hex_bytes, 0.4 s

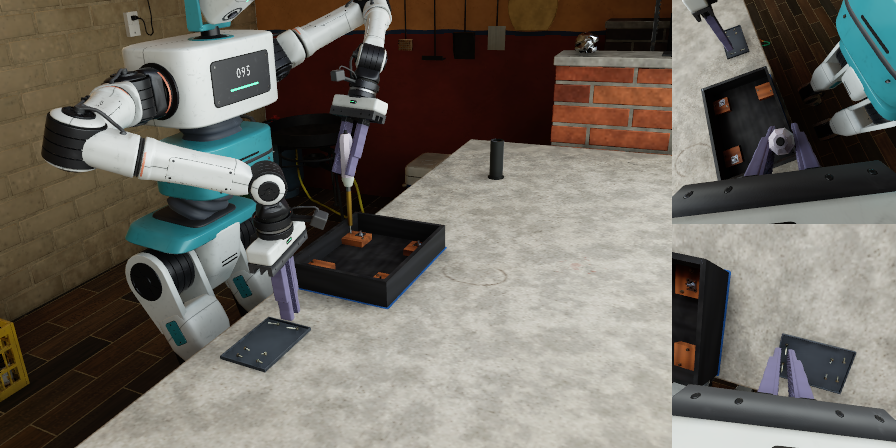R -117 592 1054, 6 99 12, -42 14 -90, 12. L -6 450 1439, -29 90 -33, -74 0 67, 28. Base. Camera 637, -2 38 93, 100 5 0

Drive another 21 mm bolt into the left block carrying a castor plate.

800800800800800800E777EB7FE830800800800FFF800800800
